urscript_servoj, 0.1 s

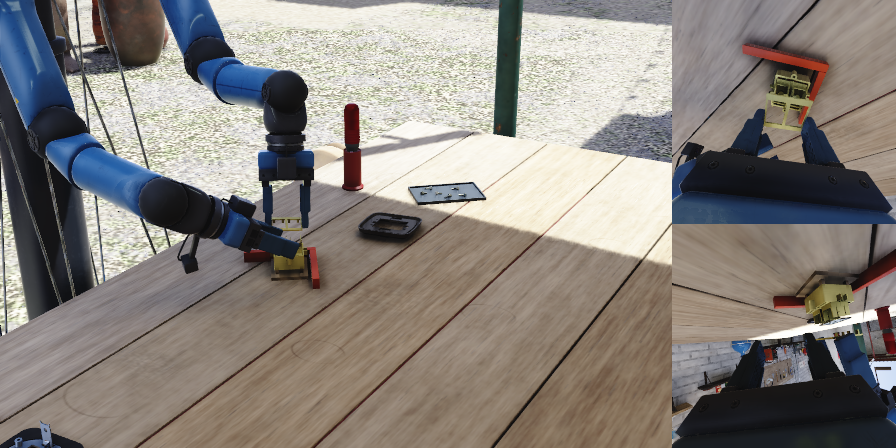R joints 14 24 66 60 -75 -82, 662 -166 97, 44 75 -50, -86 51 -1, 56. L joints -27 39 59 8 -86 -25, 623 -95 102, 12 -21 -97, 80 60 -4, 52. Torso joints 662. Base. Camera 1517 -1319 740, -50 77 -39, 84 54 -2
servoj([0.2399, 0.4155, 1.1466, 1.0397, -1.3110, -1.4359]) # right
rq_move(102) # right
servoj([-0.4715, 0.6833, 1.0355, 0.1377, -1.5043, -0.4393]) # left
rq_move(113) # left
set_torso([0.662])
set_base([0.000, 0.000, 0.0000])

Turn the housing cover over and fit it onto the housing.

servoj([0.2358, 0.4234, 1.1376, 1.0298, -1.3088, -1.4314]) # right
servoj([-0.4780, 0.6627, 1.0275, 0.1097, -1.4496, -0.4613]) # left
rq_move(139) # left
set_base([0.000, 0.000, -0.0001])
